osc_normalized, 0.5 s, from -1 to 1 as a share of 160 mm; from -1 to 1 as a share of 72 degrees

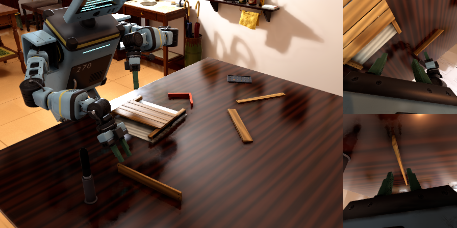R 741 -332 99, 53 7 -85, -14 99 -1, 35. L 531 -65 239, 38 -32 -87, 66 -55 50, 63. Base. Camera 1610 -1023 920, -58 64 -50, 74 67 0

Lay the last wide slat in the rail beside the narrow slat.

[0.085, 0.020, -0.150, 0.000, 0.000, 0.004, 0.37, 0.000, 0.000, 0.000, 0.000, 0.000, 0.000, -0.15, 0.000, 0.000, 0.000]
